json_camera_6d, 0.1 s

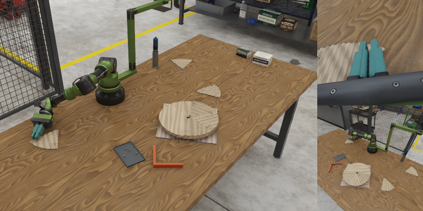R -596 150 1621, -16 76 -63, -99 -10 12, 6. Camera 1079, 2 -82 -57
{"arm": {"position": [-0.596, 0.150, 1.621], "rotation": [-0.025, -0.639, -0.769, -0.988, -0.104, 0.118], "gripper": 0.006}}

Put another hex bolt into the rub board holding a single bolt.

{"arm": {"position": [-0.596, 0.150, 1.622], "rotation": [-0.027, -0.638, -0.770, -0.988, -0.103, 0.119], "gripper": 0.004}}
